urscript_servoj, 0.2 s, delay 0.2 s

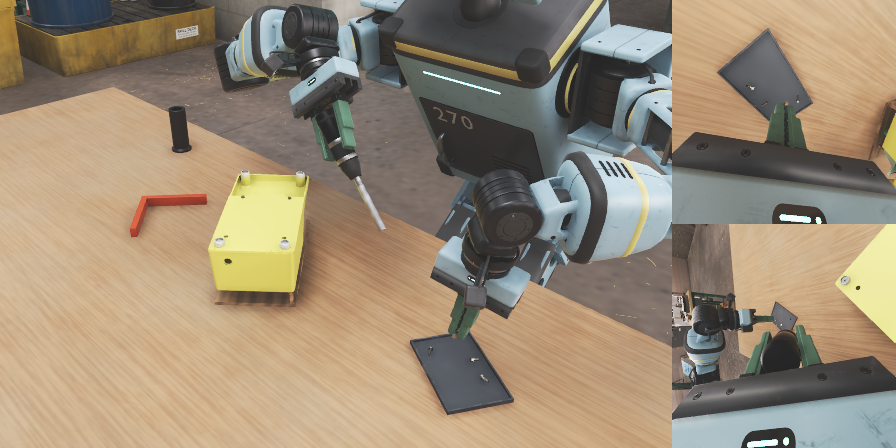R joints 116 28 -62 112 -103 70 -101, 519 25 257, 35 66 -66, 20 -74 -64, 32. L joints 118 56 -85 97 -84 83 53, 541 285 77, 0 -20 -98, 21 -96 20, 2. Torso joints 316. Base. Camera 1160 668 656, -61 -61 -51, -71 70 0
servoj([2.0176, 0.4900, -1.0811, 1.9586, -1.8002, 1.2132, -1.7663]) # right
rq_move(180) # right
servoj([2.0668, 0.9714, -1.4836, 1.7007, -1.4609, 1.4556, 0.9253]) # left
rq_move(249) # left
set_torso([0.316])
set_base([0.000, 0.000, 0.0000])

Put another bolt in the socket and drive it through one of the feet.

servoj([1.9302, 0.4491, -1.0871, 1.9611, -1.8944, 1.0950, -1.6999]) # right
rq_move(255) # right
servoj([2.0303, 0.9979, -1.3978, 1.7529, -1.3883, 1.4271, 0.3975]) # left
rq_move(243) # left
